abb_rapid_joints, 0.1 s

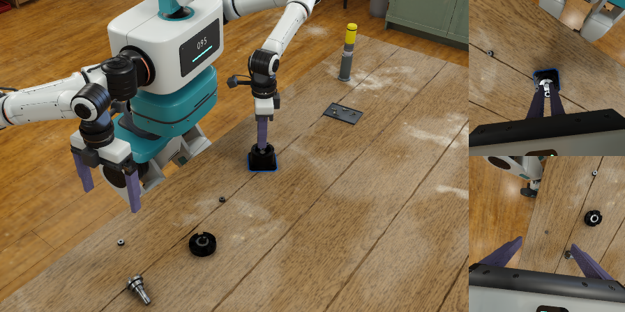R joints 85 120 -62 130 -72 106 -78, 193 -475 168, 0 0 -100, 100 1 0, 128. L joints 112 7 -107 105 -71 72 -59, 356 -24 79, 1 0 -100, -50 86 0, 13. Torso joints 250. Base. Camera 850 -1059 982, -38 67 -64, 87 49 0
T_ROB_R: MoveAbsJ [84.6,120.3,-61.5,129.7,-72.2,106.4,-77.8], vmax, fine, tool0;
T_ROB_R: g_MoveTo 128.0;
T_ROB_L: MoveAbsJ [112.2,7.5,-107.3,104.6,-71.3,71.6,-58.9], vmax, fine, tool0;
T_ROB_L: g_MoveTo 13.1;
Set_torso [249.7];
Set_base [0.0,0.0,0.0];

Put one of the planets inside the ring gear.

T_ROB_L: MoveAbsJ [111.7,7.4,-107.8,104.6,-72.0,71.2,-58.7], vmax, fine, tool0;
T_ROB_L: g_MoveTo 9.1;
Set_base [0.0,-0.1,0.0];
